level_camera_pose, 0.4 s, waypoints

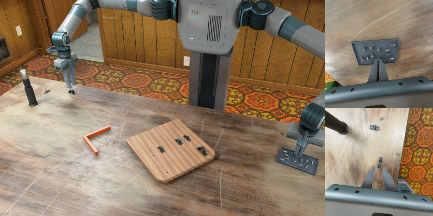R -512 794 1386, 1 100 0, 41 -1 91, 30. L 549 839 876, 14 95 28, -89 0 45, 3. Base. Camera 857, -1 57 82, 100 1 0
R372698596501600500541499591030 L637710469514595528411500545003 B500500500

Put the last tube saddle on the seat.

R369711599501600500549500587030 L637710469514595528411500545000
